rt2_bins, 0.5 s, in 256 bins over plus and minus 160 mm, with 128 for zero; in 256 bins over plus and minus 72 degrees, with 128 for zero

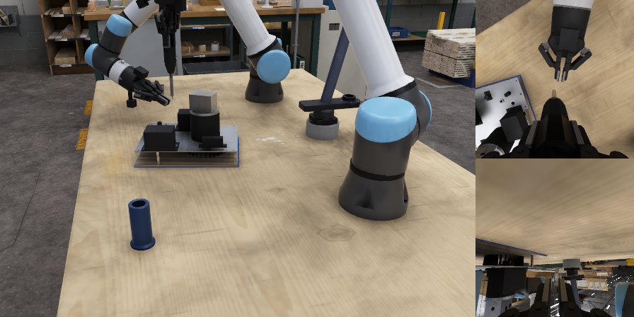R 468 -232 80, -72 53 -44, -60 -80 3, 8. L 436 -189 281, 1 -2 -100, -50 -86 2, 34. Camera 561 1199 510, -22 -88 -41, -97 24 0

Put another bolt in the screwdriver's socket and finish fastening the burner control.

0 129 47 128 99 113 119 228 118 160 192 128 128 128 183
